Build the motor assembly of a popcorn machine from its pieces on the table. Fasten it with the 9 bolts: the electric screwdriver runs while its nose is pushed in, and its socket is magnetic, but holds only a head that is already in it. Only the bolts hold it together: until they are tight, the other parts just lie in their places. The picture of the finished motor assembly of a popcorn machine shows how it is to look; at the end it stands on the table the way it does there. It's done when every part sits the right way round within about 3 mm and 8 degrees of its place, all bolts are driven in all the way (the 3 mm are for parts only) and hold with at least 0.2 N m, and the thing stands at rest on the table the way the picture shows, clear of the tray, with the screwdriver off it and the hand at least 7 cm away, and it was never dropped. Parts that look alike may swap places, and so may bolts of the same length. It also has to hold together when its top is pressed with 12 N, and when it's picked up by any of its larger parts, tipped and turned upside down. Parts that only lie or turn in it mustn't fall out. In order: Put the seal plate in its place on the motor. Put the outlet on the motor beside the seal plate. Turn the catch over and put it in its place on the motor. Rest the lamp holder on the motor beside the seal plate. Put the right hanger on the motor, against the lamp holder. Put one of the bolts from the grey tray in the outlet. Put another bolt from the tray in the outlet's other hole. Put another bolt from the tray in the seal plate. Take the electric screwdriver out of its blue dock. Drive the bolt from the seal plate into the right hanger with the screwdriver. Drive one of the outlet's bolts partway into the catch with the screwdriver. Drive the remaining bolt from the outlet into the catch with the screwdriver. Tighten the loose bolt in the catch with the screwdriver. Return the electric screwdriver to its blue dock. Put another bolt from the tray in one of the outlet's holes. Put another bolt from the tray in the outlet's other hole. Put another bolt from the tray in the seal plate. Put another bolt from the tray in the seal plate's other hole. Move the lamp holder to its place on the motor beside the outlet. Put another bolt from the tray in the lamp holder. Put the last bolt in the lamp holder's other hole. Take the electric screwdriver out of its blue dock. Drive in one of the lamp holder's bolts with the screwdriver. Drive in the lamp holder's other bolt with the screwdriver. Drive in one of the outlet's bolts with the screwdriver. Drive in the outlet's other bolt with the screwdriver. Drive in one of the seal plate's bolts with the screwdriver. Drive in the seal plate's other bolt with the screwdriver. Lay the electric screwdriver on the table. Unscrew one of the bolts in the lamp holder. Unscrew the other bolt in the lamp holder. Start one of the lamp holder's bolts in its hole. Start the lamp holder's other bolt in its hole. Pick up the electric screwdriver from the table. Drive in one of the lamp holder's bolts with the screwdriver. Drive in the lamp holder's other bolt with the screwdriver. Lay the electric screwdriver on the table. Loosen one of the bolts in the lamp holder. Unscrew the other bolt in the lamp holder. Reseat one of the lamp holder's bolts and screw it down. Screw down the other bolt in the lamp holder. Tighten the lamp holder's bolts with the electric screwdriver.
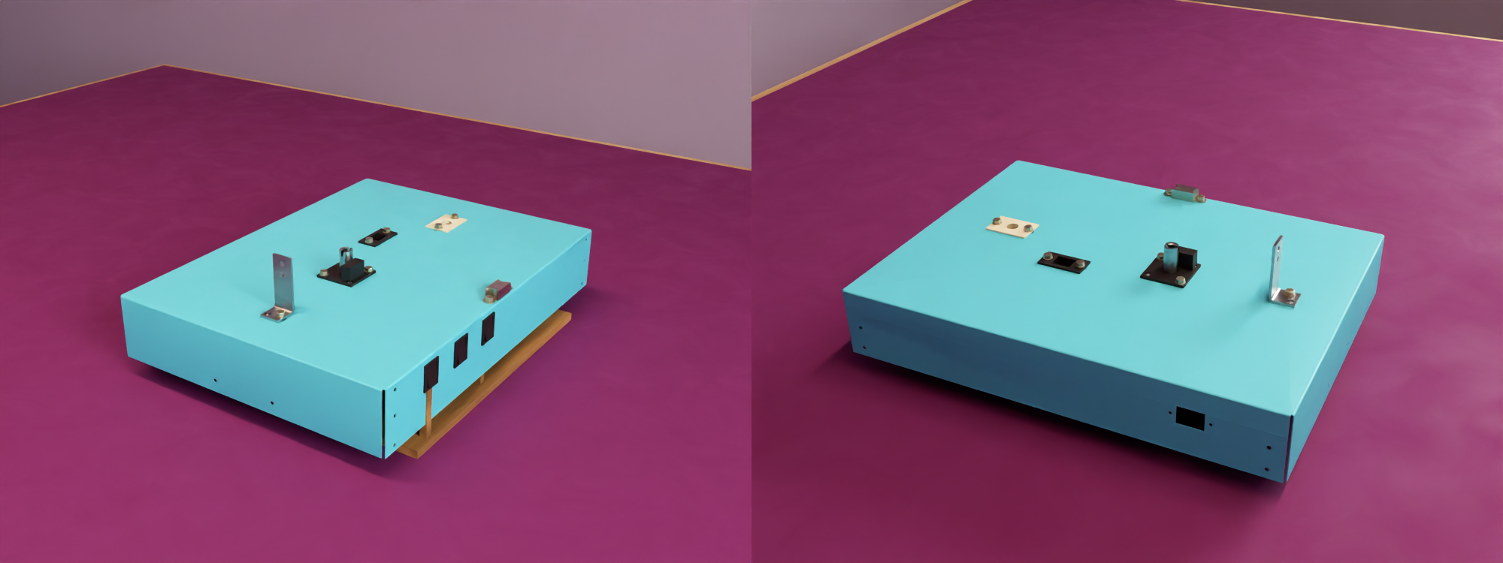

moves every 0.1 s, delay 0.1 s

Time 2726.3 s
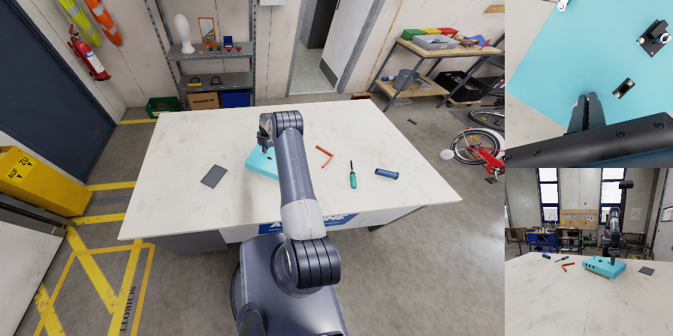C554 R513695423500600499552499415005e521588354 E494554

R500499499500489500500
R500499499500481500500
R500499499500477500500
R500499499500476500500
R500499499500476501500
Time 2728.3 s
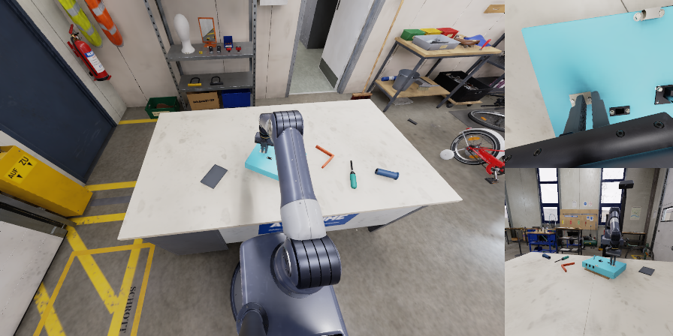C554 R513695423501600499593499464012e521588354 E494554

R500500499500547500500
R500500499500550500500
R501499499500549500500
R501499499500550500500
R500499499500549500500
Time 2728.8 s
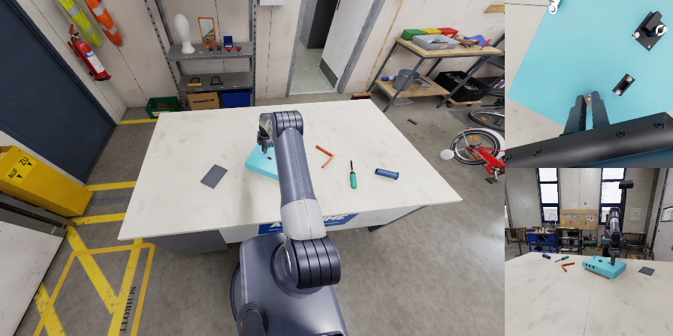C554 R513695423500600499527499404012e521588354 E494554

R500499499500550500500
R501499499500549500500
R501500499500550500500
R501500499500550500500
R501499499500549500500
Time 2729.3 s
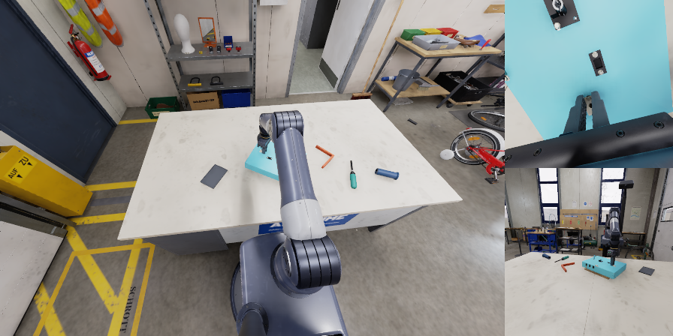C554 R513695423500600499444499417012e521588354 E494554

R501499499500550500500
R500499499500550500500
R500499499500549500500
R500499499500550500500
R500499499500550500500
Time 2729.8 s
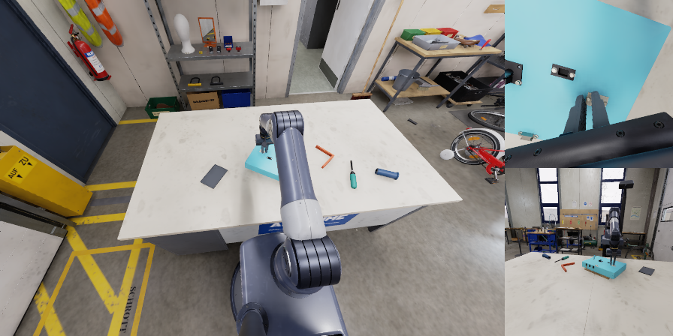C554 R513695423499600499400499506012e521588354 E494554

R500499499500550500500
R500499500501550500500
R500499500501550500500
R501499499500550500500
R501499499500548500500
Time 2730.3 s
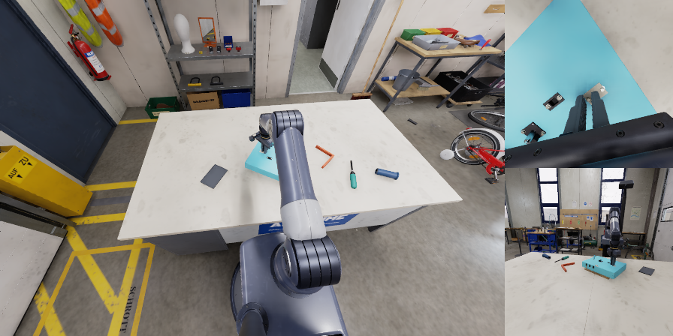C554 R513695423500600500447500585012e521588354 E494554

R501499499500535500500
R501499499500514500500
hold
hold
hold
hold
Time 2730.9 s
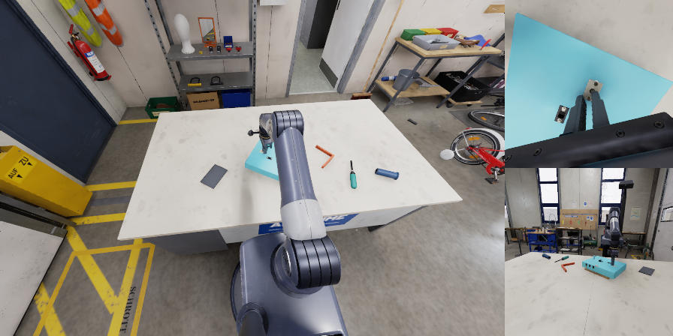C554 R513695423500600500476500597012e521588354 E494554

hold
hold
hold
hold
hold
hold
hold
hold
hold
hold
hold
hold
hold
hold
hold
hold
hold
R500500499
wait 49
R501500500
hold
hold
hold
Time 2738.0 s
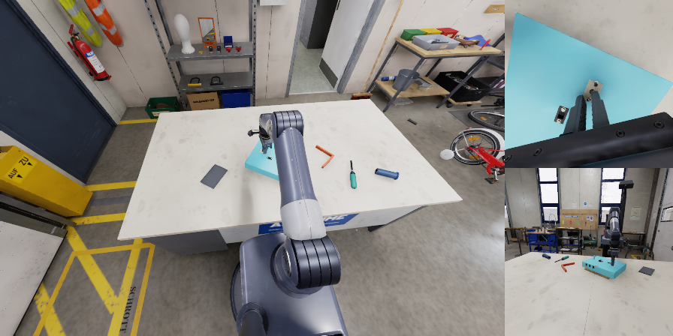C554 R513695423500600500476500597012e521588354 E494554

hold
hold
hold
hold
hold
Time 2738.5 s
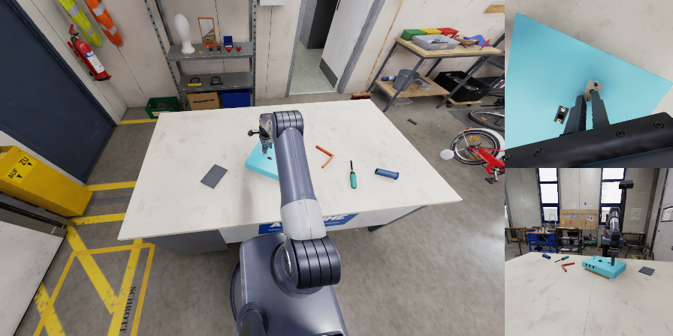C554 R513695423500600500476500597012e521588354 E494554

hold
hold
hold
hold
hold
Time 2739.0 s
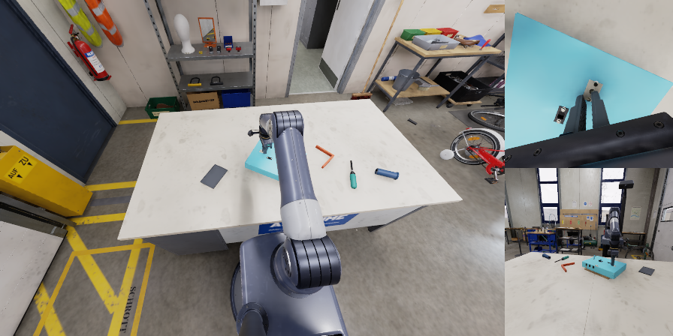C554 R513695423500600500476500597012e521588354 E494554

hold
hold
hold
hold
hold
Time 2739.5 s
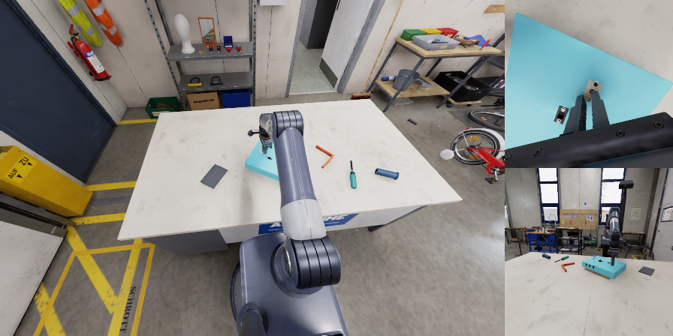C554 R513695423500600500476500597012e521588354 E494554

hold
hold
hold
hold
hold
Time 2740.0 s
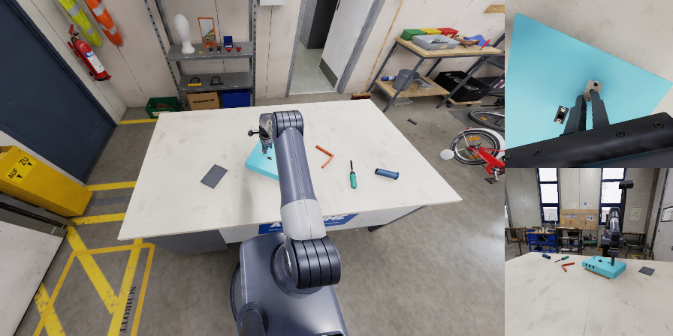C554 R513695423500600500476500597012e521588354 E494554

hold
hold
hold
hold
hold
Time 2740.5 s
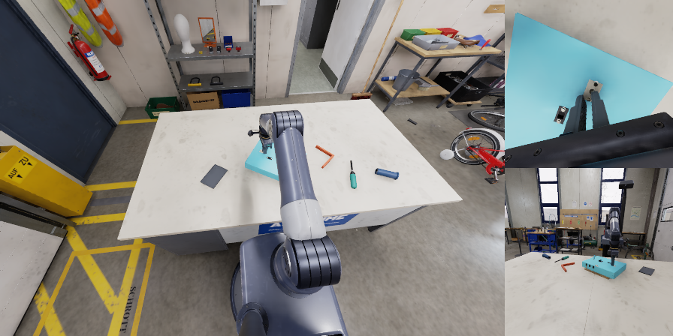C554 R513695423500600500476500597012e521588354 E494554

hold
hold
hold
hold
hold
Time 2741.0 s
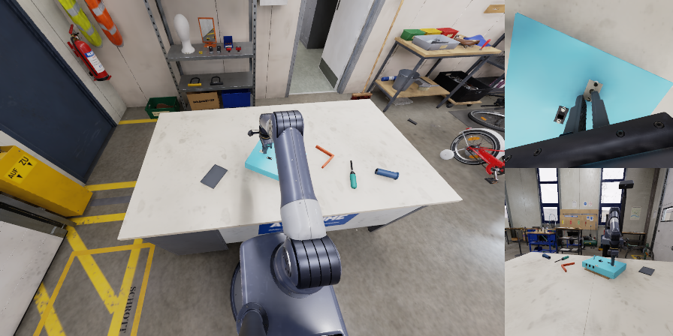C554 R513695423500600500476500597012e521588354 E494554

hold
hold
hold
hold
hold
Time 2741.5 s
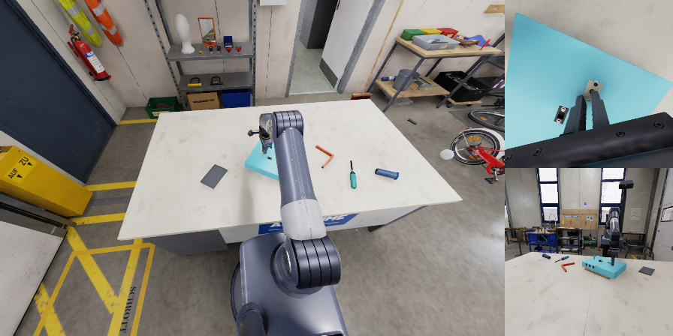C554 R513695423500600500476500597012e521588354 E494554

hold
hold
hold
hold
R501500500500498500500
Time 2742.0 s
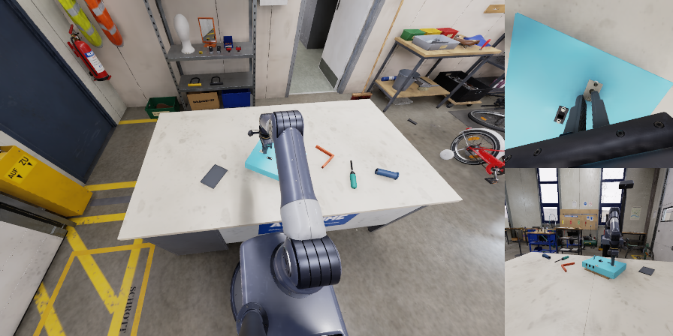C554 R513695423500600500476500597012e521588354 E494554

R501500499500496500500
R501500499500496500500
hold
hold
hold
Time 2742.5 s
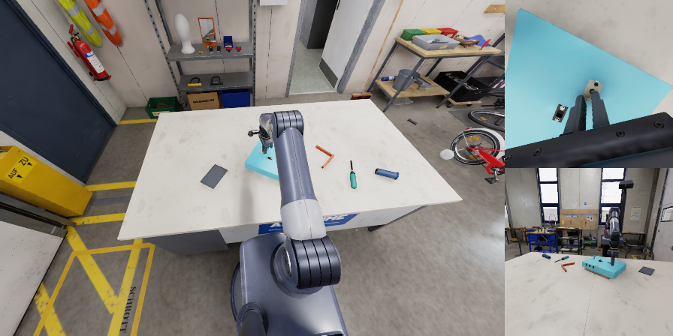C554 R513695423500600500471500596012e521588354 E494554

hold
hold
hold
hold
R501500499500500500488
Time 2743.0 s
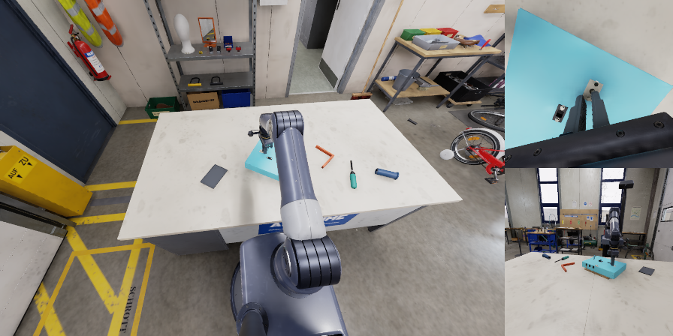C554 R513695423500600500471500596012e521588354 E494554

hold
hold
hold
hold
hold
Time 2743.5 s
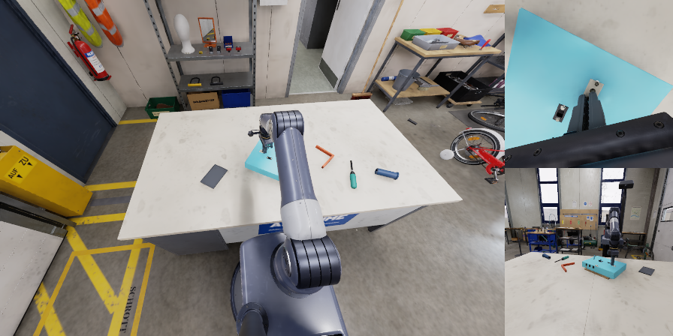C554 R513695423500600500471500596005e521588354 E494554

hold
hold
hold
hold
hold
